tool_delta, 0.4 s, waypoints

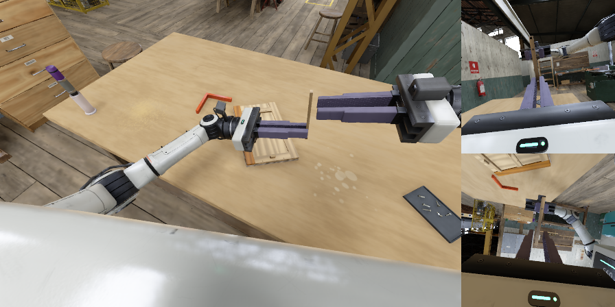R 192 234 266, -91 28 30, -31 0 -95, 25. L 178 310 271, 91 -28 -30, -31 0 -95, 9. Base. Camera 535, 0 84 55, 100 0 0

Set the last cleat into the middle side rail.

R500500513500501499500 L500500501500498500491 B500500500
